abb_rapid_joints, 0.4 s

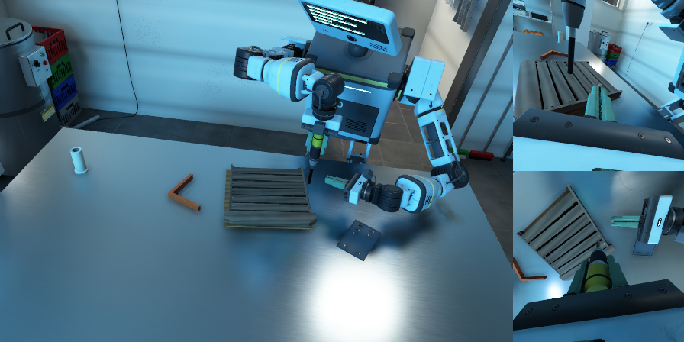R joints 136 15 -90 87 105 -95 71, 503 -22 261, 0 0 -100, -4 100 0, 32. L joints 65 36 -48 98 125 -61 104, 452 38 115, -20 -97 -15, -98 20 0, 2. Torso joints 372. Base. Camera 1493 109 937, -74 -24 -63, -36 93 7
T_ROB_R: MoveAbsJ [135.6,14.6,-89.6,87.2,105.2,-94.9,71.3], vmax, fine, tool0;
T_ROB_R: g_MoveTo 32.2;
T_ROB_L: MoveAbsJ [65.3,36.0,-47.6,97.8,125.3,-61.0,103.5], vmax, fine, tool0;
T_ROB_L: g_MoveTo 1.8;
Set_torso [371.9];
Set_base [0.0,0.0,0.0];

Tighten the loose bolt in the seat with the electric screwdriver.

T_ROB_R: MoveAbsJ [132.1,14.9,-91.2,89.7,101.9,-91.9,74.6], vmax, fine, tool0;
T_ROB_R: g_MoveTo 14.6;
T_ROB_L: MoveAbsJ [65.2,36.0,-47.6,97.9,125.3,-61.0,103.6], vmax, fine, tool0;
T_ROB_L: g_MoveTo 2.8;
Set_base [0.1,-0.1,0.0];
